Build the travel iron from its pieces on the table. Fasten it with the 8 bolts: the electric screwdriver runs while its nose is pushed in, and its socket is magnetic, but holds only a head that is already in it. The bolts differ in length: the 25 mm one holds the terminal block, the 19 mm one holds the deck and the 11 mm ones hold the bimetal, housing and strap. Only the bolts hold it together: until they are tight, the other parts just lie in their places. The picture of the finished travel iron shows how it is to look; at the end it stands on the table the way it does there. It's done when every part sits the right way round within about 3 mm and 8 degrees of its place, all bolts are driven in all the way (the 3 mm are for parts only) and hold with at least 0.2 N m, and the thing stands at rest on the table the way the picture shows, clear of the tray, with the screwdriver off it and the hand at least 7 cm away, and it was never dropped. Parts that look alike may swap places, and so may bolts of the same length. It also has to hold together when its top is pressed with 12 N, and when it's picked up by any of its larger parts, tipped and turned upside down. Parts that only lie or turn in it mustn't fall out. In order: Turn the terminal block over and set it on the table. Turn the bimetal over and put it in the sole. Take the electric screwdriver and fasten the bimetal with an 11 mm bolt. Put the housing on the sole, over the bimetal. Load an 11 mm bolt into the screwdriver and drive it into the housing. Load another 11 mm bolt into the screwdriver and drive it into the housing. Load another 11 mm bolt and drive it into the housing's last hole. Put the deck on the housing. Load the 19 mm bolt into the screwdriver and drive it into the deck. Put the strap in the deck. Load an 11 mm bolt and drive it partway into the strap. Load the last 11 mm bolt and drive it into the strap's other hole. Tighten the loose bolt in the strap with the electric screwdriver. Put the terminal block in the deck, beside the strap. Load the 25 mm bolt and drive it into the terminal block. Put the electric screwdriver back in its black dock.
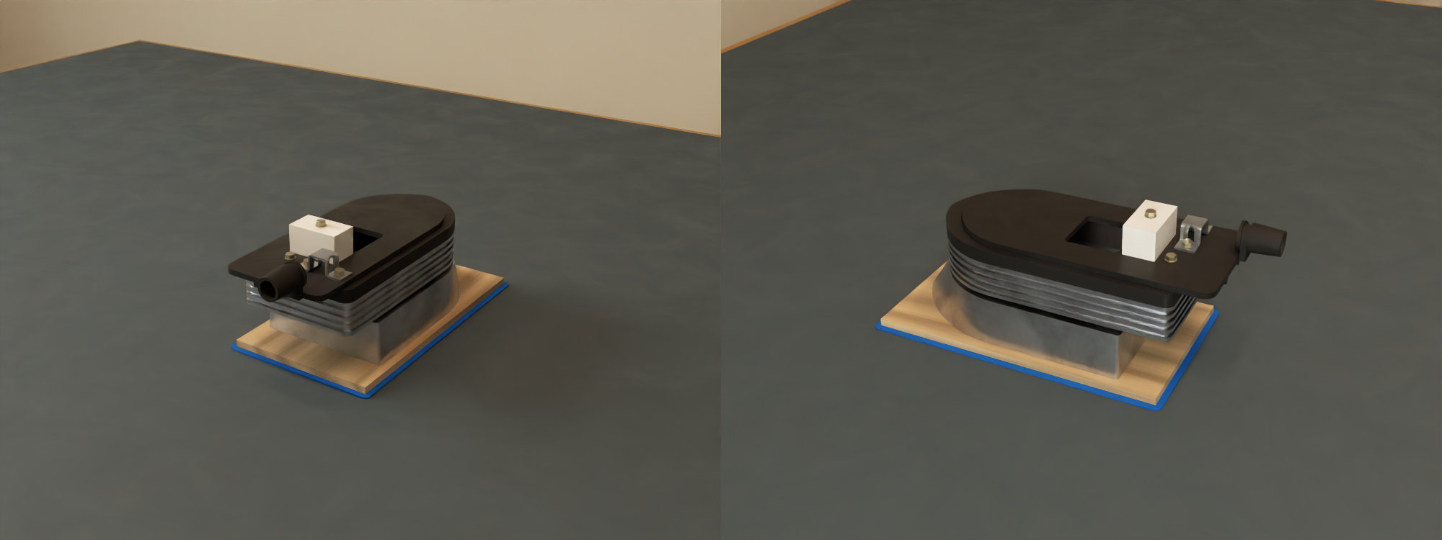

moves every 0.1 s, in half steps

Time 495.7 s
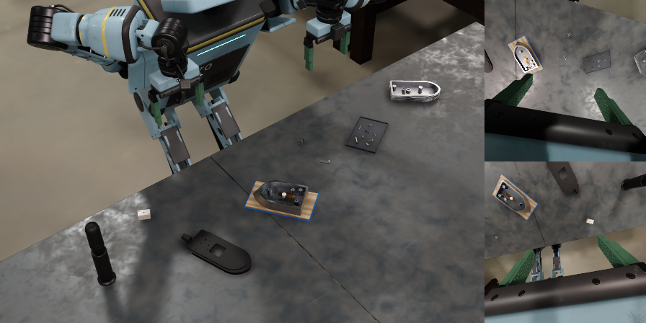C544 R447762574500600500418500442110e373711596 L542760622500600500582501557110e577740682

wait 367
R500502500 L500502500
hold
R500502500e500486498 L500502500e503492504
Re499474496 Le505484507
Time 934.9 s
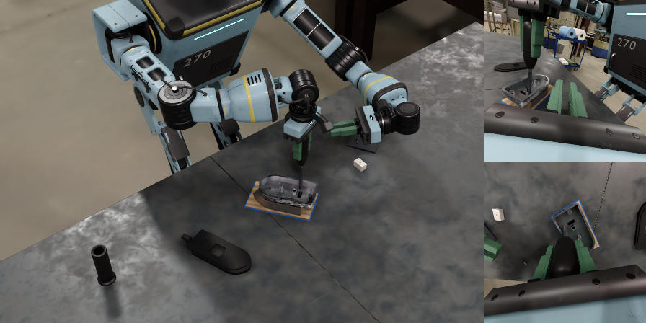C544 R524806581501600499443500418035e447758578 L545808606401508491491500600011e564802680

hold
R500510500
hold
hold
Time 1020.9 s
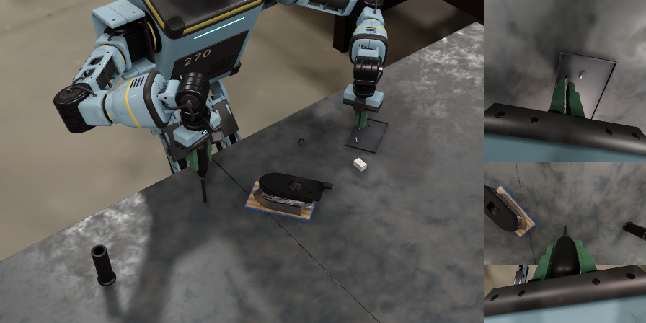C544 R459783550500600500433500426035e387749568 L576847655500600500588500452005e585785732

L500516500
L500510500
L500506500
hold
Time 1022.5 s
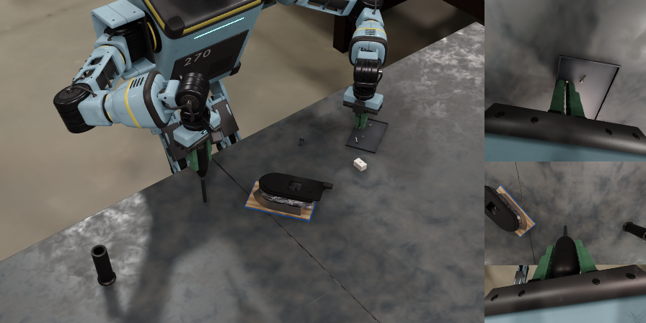C544 R459783550500600500433500426035e387749568 L576849656500600499588500452004e584786733

hold
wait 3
L500500500
L500494500
L500486500
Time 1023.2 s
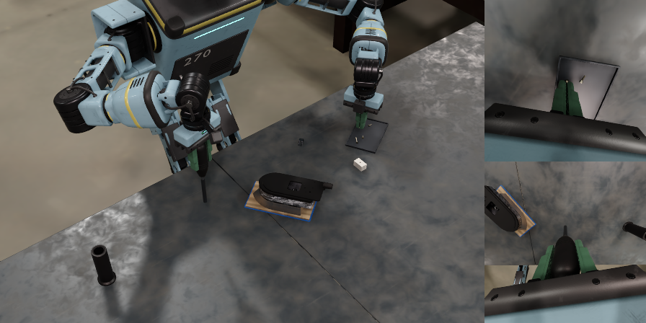C544 R459783550500600500433500426035e387749568 L576848656500600499588500452001e584786733

L500472500
L500468500
L500472500
L500482500
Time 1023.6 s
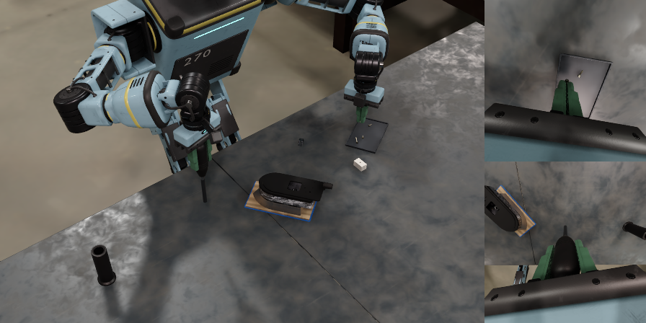C544 R459782550500600500433500426035e387749568 L576842656500600499588500452001e585784733

L500492500
hold
hold
hold
Le472568502
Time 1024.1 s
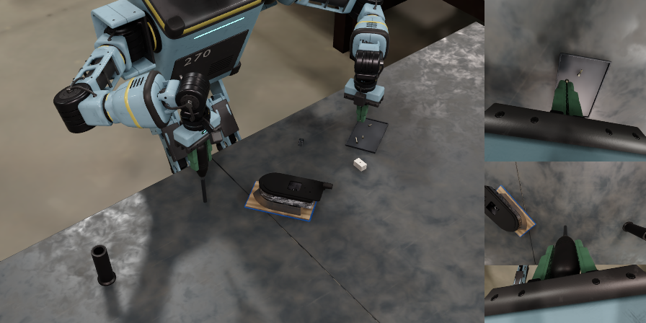C544 R459782550500600500433500426035e387749568 L576842656500600499588500452001e585783733

hold
hold
hold
hold
hold
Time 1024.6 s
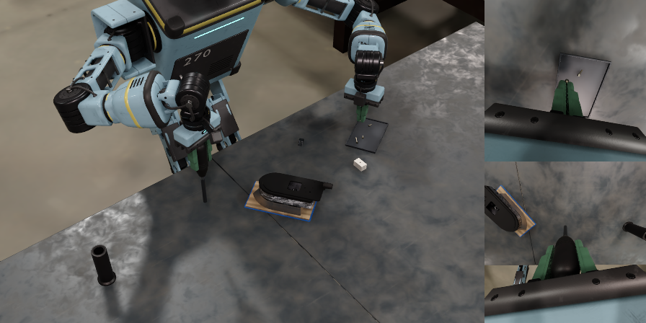C544 R459782550500600500433500426035e387749568 L576842656500600499588500452001e582792733

hold
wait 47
R507498505 L495498495501496504500
R514496512 L488496489499490508500
R528492524500498500500 L477492479496480517500
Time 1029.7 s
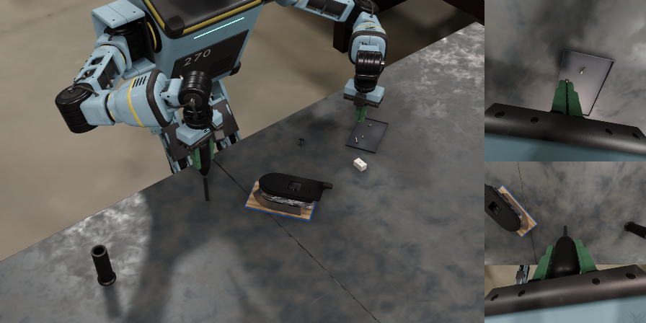C544 R461782552500600500433500426035e388749567 L574841654495600499590504457001e581793732

R541490537500496500500e532484496 L464488471495470525500
R555488549500496500500e540470498 L456484462498462531500e492518473
R563486558500496500500 L452480456501456536500
R567484559500496498500 L451478452503454538500
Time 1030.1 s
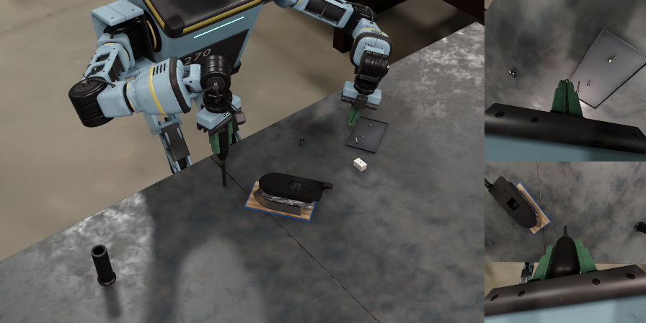C544 R474780563500600499435500424035e398744567 L565837645472596493595527486001e580796726

R567494561500496500500 L447486455505456540500
R567486559500496500500e565482503 L449480453509456539500
R565486560500496500500 L450480457514458541500
R565486560500496500500 L452478458516460540500
